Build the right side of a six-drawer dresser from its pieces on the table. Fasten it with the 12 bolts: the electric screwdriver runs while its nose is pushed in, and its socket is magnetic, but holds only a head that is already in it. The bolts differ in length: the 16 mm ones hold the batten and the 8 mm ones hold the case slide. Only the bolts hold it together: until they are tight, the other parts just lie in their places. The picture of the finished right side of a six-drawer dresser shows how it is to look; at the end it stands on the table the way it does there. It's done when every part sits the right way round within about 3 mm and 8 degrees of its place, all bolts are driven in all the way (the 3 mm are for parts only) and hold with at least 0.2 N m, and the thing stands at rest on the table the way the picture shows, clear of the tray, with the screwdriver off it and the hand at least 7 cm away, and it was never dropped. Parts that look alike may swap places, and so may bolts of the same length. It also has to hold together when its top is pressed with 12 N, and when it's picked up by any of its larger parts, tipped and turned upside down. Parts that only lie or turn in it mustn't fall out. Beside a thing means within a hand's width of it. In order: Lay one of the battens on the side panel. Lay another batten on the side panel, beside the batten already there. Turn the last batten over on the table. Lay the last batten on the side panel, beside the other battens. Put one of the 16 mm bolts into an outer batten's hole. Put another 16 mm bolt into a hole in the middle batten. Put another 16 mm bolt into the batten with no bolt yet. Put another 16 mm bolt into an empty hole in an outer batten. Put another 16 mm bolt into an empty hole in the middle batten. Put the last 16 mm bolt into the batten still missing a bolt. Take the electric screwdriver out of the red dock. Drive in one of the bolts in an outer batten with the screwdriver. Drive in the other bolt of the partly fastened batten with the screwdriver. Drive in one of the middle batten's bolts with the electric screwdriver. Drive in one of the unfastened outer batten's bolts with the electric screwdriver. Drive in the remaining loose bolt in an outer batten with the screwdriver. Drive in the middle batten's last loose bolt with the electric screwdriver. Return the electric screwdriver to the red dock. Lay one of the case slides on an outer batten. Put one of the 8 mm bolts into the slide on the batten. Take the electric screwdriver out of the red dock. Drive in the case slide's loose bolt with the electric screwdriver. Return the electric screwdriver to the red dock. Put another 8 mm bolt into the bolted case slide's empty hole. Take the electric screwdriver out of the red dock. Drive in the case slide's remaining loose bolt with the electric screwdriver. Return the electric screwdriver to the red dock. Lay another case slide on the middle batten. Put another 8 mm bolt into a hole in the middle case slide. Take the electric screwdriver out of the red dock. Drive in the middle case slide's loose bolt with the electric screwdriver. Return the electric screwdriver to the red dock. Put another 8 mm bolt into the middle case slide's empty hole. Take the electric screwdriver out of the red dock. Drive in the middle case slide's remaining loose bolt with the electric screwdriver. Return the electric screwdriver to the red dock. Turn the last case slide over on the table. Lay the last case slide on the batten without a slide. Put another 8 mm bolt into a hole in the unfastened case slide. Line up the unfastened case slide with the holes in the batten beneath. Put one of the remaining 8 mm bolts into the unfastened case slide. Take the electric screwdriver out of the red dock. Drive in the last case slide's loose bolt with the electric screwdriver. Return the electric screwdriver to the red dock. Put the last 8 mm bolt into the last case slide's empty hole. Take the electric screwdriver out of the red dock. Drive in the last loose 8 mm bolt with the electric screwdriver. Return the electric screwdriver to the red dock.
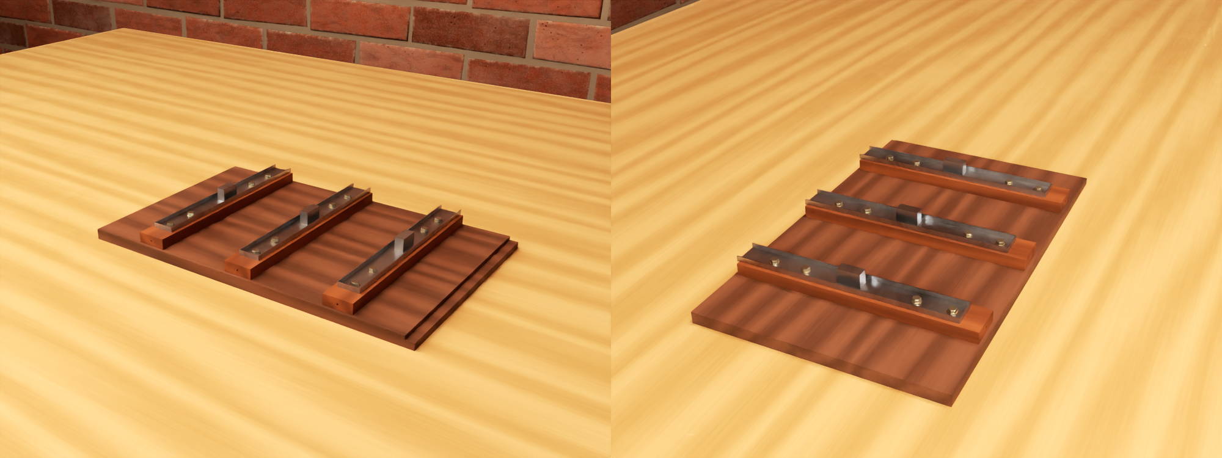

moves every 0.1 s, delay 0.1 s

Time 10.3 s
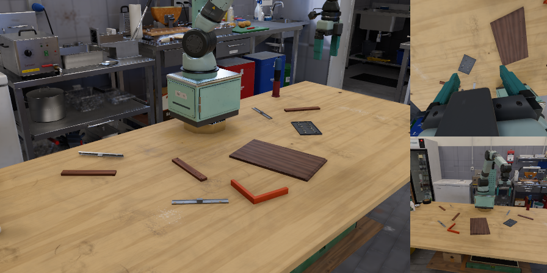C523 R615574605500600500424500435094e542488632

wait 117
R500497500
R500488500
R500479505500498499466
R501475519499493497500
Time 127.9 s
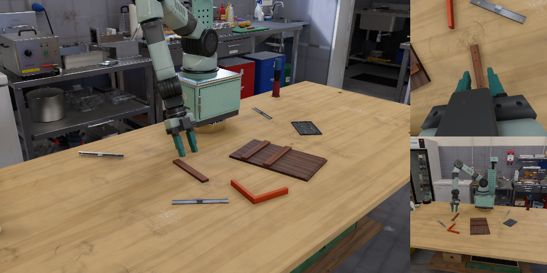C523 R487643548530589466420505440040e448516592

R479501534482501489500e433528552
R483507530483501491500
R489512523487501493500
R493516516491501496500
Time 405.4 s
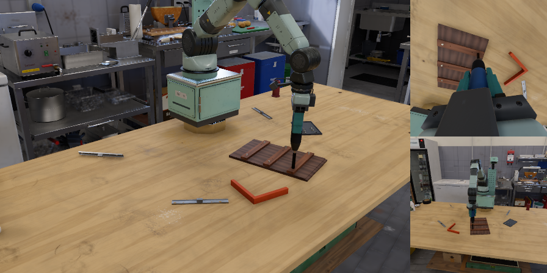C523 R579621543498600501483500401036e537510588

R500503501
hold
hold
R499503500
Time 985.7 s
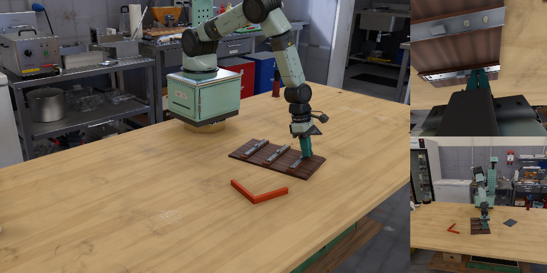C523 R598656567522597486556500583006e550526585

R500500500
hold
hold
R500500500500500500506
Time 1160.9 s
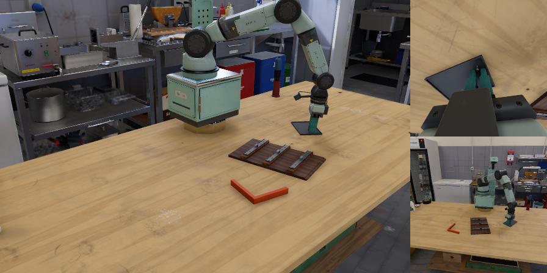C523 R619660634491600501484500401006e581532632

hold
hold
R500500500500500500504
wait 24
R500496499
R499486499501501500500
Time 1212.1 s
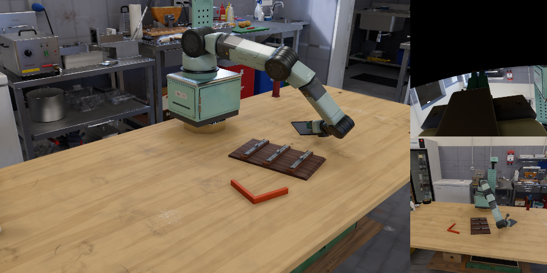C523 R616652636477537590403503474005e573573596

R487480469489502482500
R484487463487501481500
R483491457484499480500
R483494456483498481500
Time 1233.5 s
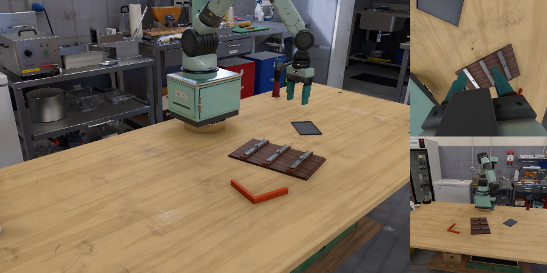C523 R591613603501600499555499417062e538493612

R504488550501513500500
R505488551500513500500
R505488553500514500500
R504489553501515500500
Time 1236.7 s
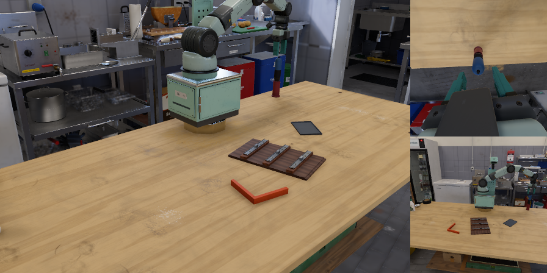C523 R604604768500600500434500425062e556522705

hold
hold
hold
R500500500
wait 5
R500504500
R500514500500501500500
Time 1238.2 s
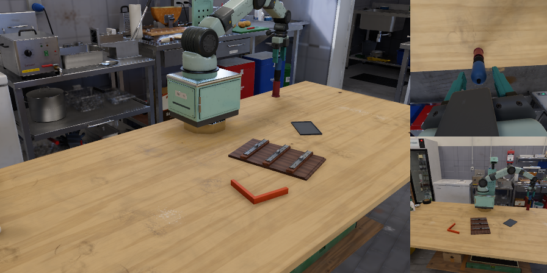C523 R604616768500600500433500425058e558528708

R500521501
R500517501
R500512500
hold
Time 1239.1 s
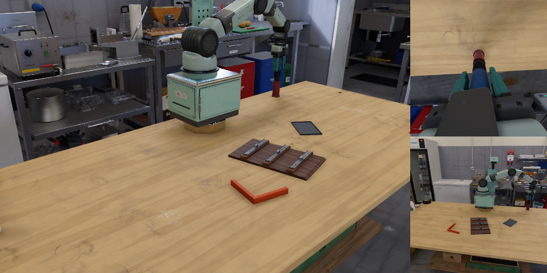C523 R604624768500600500433500425039e559532709

R501500500500500500490
R501500501500500500490
R501500501501500500490
hold
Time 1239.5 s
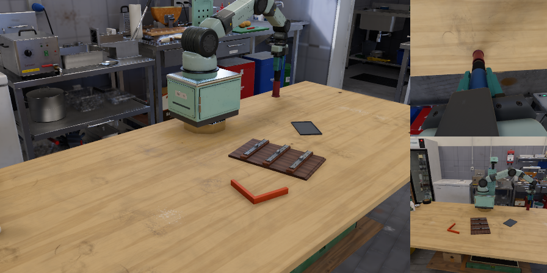C523 R604624768499600499433499425035e559533709

hold
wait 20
R501495501
R500485501
R500470501e498485493
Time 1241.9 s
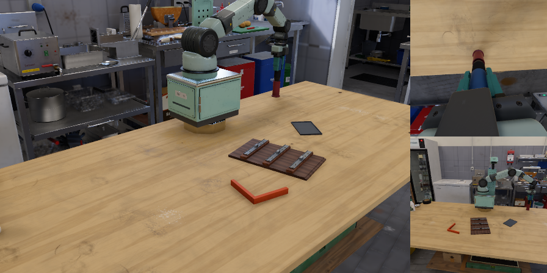C523 R604623768499600500433500425035e559531708

R500456500
R501449498
R500446495
R501450485499502500500
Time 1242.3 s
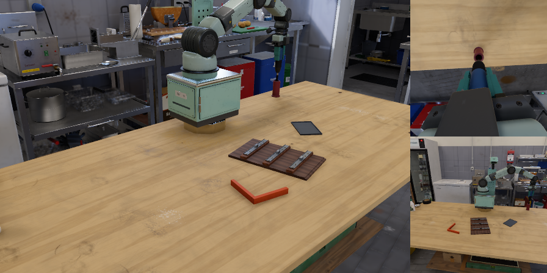C523 R604604767500600500433500425035e556521704

R504459470499505500500
R506467458500508500500
R505475452500509500500
R504480449500509500500
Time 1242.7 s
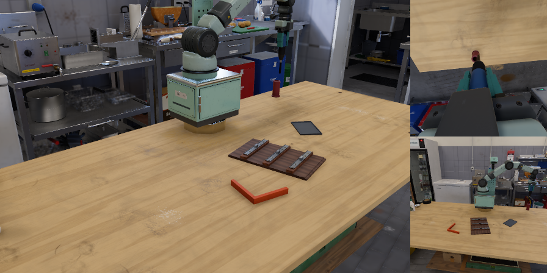C523 R606588754500600500427500431035e553507692

R504485449500510500500
R503488451500510500500
R501491449500510500500
R498492449500510501500
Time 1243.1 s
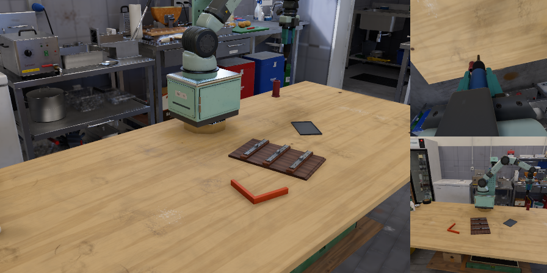C523 R608582731500600501418501443035e548496679

R497493447499511501500
R496492446499512500500
R495493448500512500500e484484472
R494493448500512500500
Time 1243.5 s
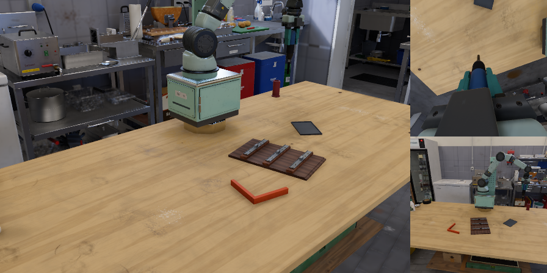C523 R606580708500600500409500457035e541488667

R493493444500513500500
R492494446500513500500
R492495445500514500500
R491496449500515501500
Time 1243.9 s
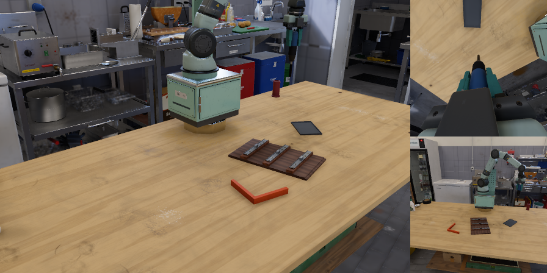C523 R603577684500600501403501476035e533482658

R491498449499515501500
R490500448499516500500
R489501447500516500500
R489500448500517500500
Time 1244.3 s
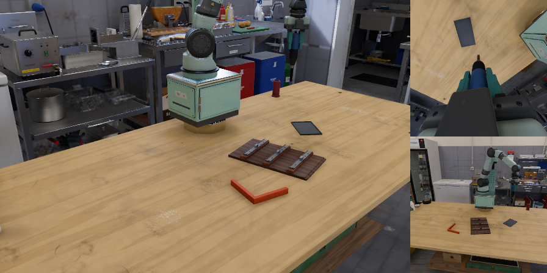C523 R599577662500600501400500500035e527480652

R490499446500518500500
R491500448500517500500
R491501450500517500500
R492503449499518500500
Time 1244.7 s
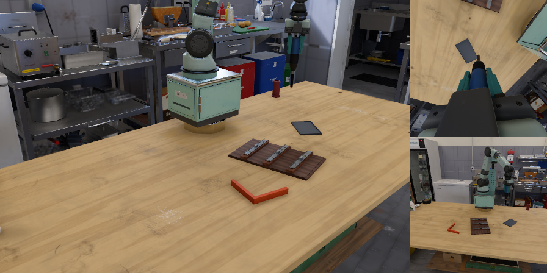C523 R594578639500600501403500525035e524479647

R493504449499518500500
R495505450500517500500
R496506448500517500500
R496506448500517500500
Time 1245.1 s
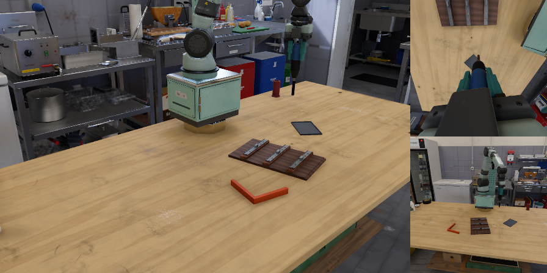C523 R592580616500600501414500550035e527480642

R496506448500516500500
R495507447500516500500
R495509448499515500500
R494511448499515500500
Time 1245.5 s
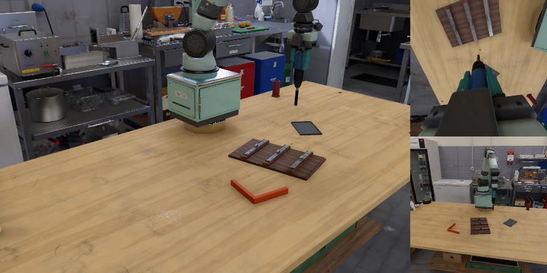C523 R590583597500600501426499568035e532483636

R494512450500514500500
R494514453500512500500
R492519453500512500500
R491523456500512500500
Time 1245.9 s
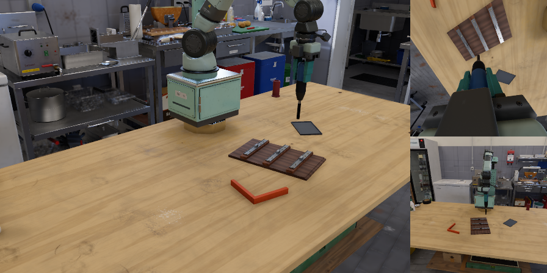C523 R587590572500600501444499583035e542490623

R489526457499511500500
R490528462499509500500
R492530470500507500500
R495529479500504500500
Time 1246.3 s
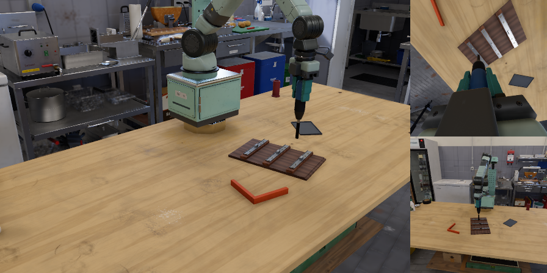C523 R582602554500600501458499591035e547500611

R497523489500502499500
R499518494e502509489
R500515498500501500500
R500511499
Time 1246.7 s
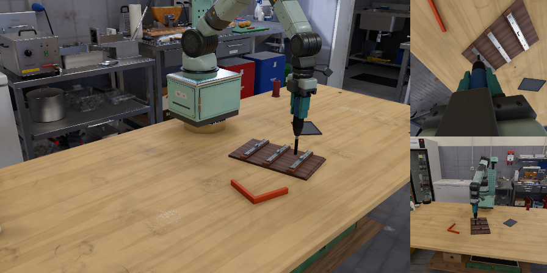C523 R581613549501600501461500592035e550505605

hold
R500500500
hold
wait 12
R500499500499500501500
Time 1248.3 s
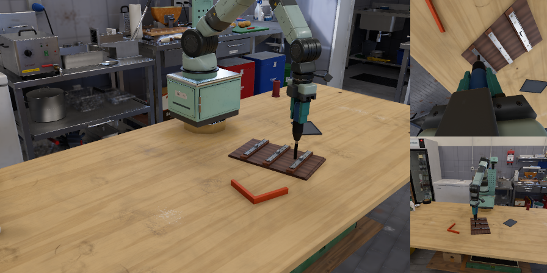C523 R581615549501600501461500592035e550505605

hold
hold
R500499500
hold
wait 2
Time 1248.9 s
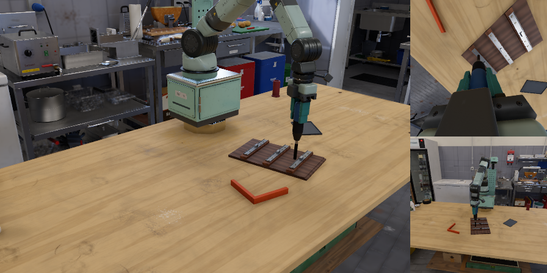C523 R581615549500600500461500592035e551506605

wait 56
R500501501
R501503501500500501500
R501504502
R501503502
R501502502
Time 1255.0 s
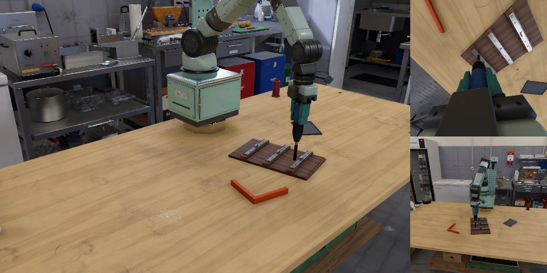C523 R582617550499600500461500592035e552506605

hold
R500500500
R500500500
R500501500
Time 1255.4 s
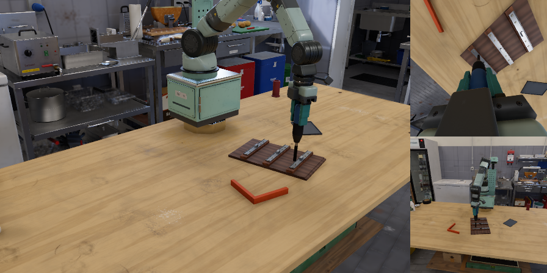C523 R582618550499600500461500592035e552507605

hold
R500500500
R500500500
R500501500
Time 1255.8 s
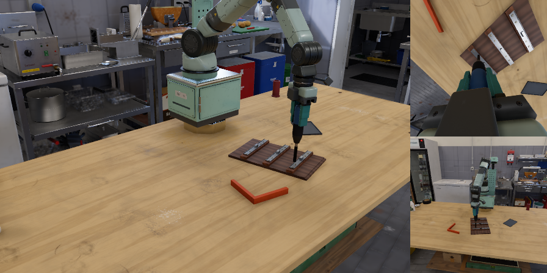C523 R582618550499600500461500592035e552507605

hold
R500500500
R500500500
hold
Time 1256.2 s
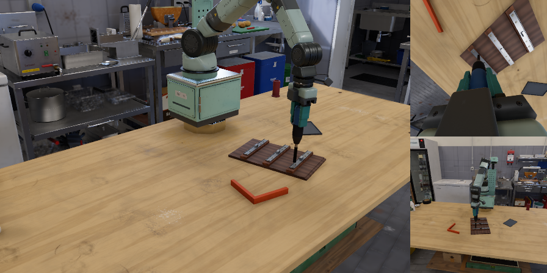C523 R582619550499600500461500592035e552507605

R500500500
R500500500
R500500500
R500500500
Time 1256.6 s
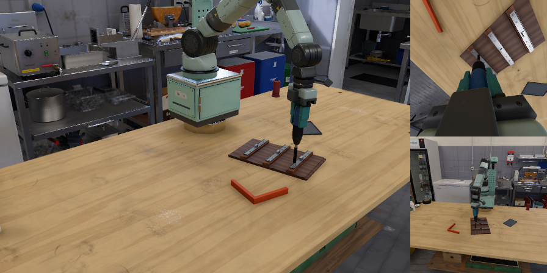C523 R582619550499600500461500592035e552508605

R500500500
R500500500
hold
hold
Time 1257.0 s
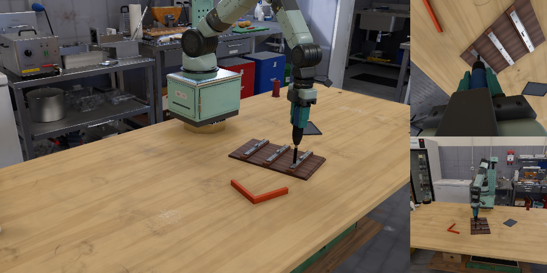C523 R582619550499600500461500592035e552508605

R500501500
hold
R500500500
hold
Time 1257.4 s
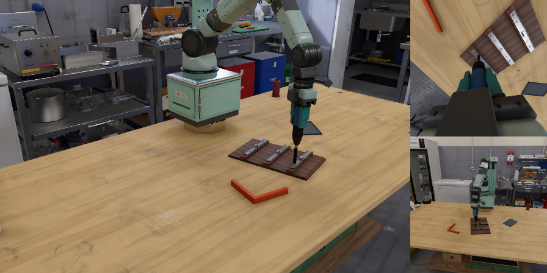C523 R582619550499600500461500592035e552508605

hold
hold
hold
R500499500
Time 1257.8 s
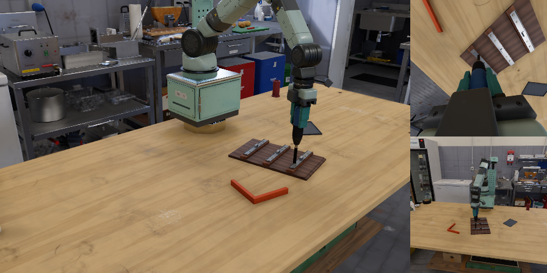C523 R582619550499600500461500592035e552508605

hold
R500500500
hold
hold
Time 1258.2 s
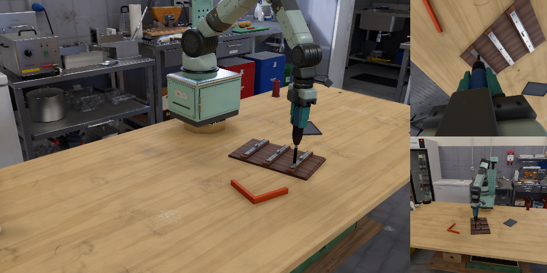C523 R582619550499600500461500592035e552508605

hold
hold
hold
hold
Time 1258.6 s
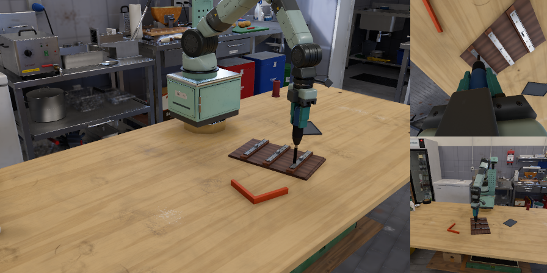C523 R582619550499600500461500592035e552508605

hold
hold
R500499500
hold
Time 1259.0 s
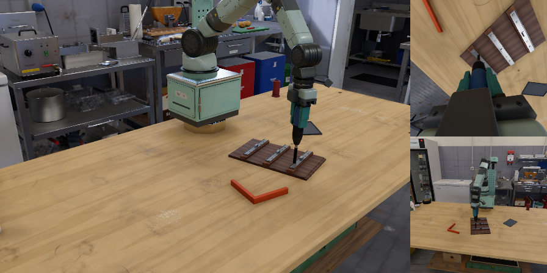C523 R582619550499600500461500592035e552508605

R500500500
hold
hold
hold
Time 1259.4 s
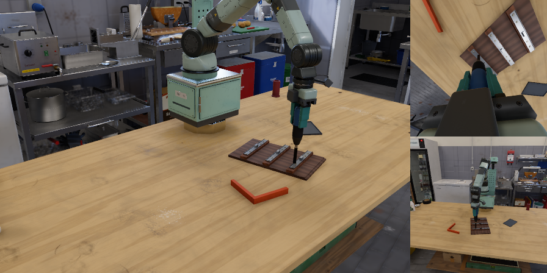C523 R582619550499600500461500592035e552508605

hold
hold
hold
hold
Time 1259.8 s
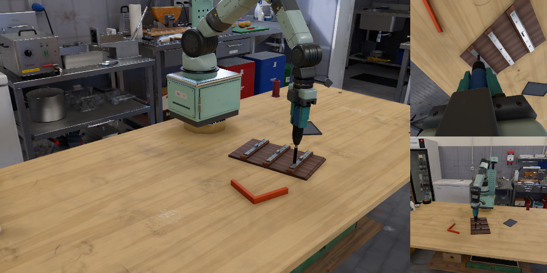C523 R582619550499600500461500592035e552508605

hold
Re510504508
hold
hold
